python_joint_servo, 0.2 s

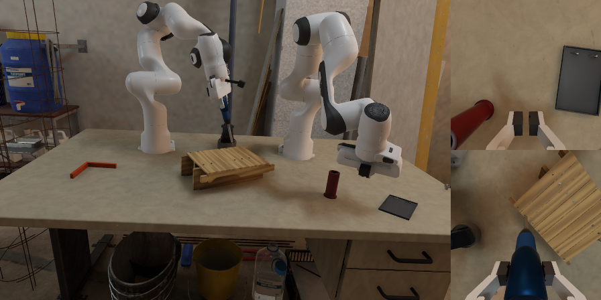R joints 22 -40 38 159 43 46 -48, 256 -28 287, 5 27 -96, 97 -26 -2, 36. L joints 20 23 -30 126 -8 55 -38, 522 486 111, -40 25 -88, 55 83 -2, 7. Camera 1473 -35 515, -94 2 -33, 0 100 5
right.servo_j([0.381, -0.692, 0.660, 2.784, 0.751, 0.804, -0.832])
right.gripper.move(0.036)
left.servo_j([0.354, 0.403, -0.528, 2.206, -0.147, 0.956, -0.658])
left.gripper.move(0.007)

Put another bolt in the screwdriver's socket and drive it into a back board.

right.servo_j([0.386, -0.691, 0.659, 2.789, 0.755, 0.801, -0.834])
right.gripper.move(0.027)
left.servo_j([0.301, 0.362, -0.532, 2.310, -0.265, 0.727, -0.879])
left.gripper.move(0.008)
